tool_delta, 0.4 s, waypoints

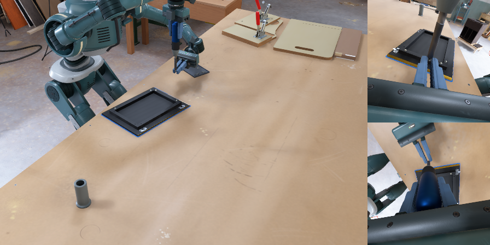R -21 718 1675, 0 100 -1, 78 0 -62, 35. L -15 897 1684, -47 20 -86, -88 0 48, 8. Base. Camera 991, 1 58 82, 100 -2 0

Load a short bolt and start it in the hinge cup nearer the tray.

R500500497500500500465 L500500492500500500501 B500500500
